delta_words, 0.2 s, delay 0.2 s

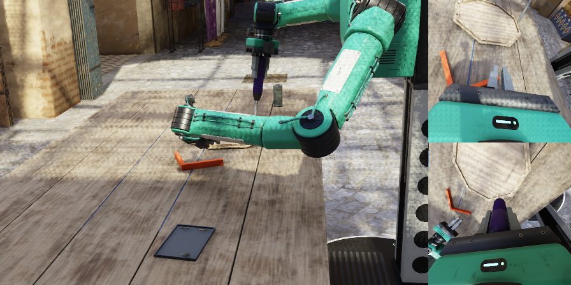R 137 359 1834, -14 98 -13, 80 19 57, 33. L -25 505 1576, 35 53 77, 94 -18 -30, 9. Base. Camera 589, -2 31 95, 100 5 0

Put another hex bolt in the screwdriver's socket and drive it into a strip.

R right 40 down 19 away 5 tipnear 2 tipleft 2 close 10 L left 2 down 3 near 95 tipnear 15 ccw 7 tipright 3 open 1 B500500500
